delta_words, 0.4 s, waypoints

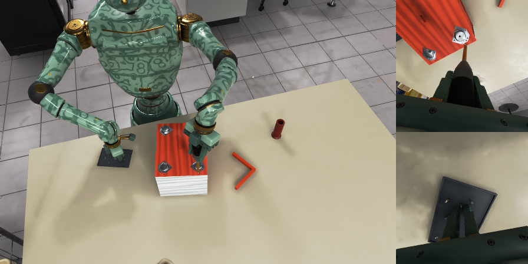R -384 1204 716, 0 100 0, 45 0 -89, 10. L -19 880 530, -20 96 -22, 75 0 -66, 36. Base. Camera 1219, -1 82 58, 100 2 0

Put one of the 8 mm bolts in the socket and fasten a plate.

R right 1 tipaway 0 open 1 L down 2 away 2 tipaway 0 close 10 B500500499
